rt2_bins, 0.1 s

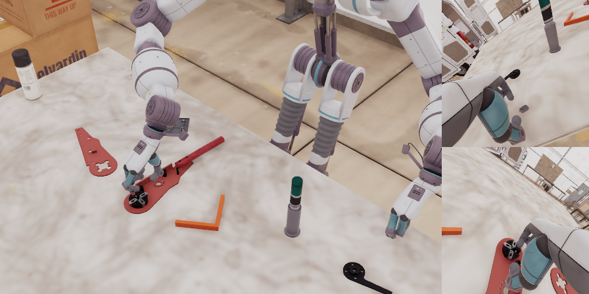R 722 -92 811, 0 1 -100, 100 -7 0, 26, tips 24 26 133, 25 91 135, 8 54 93. L 322 571 801, 2 0 -100, -100 -7 -2, 26, tips 24 -26 133, 25 -91 135, 9 -55 93. Base. Camera 1337 900 1970, -52 -54 -66, -70 71 -3

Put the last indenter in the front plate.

0 128 128 128 128 128 128 199 128 128 128 128 128 128 128 128 128 128 128 127 128 128 128 197 128 128 128 128 128 128 128 128 128 128 128 128
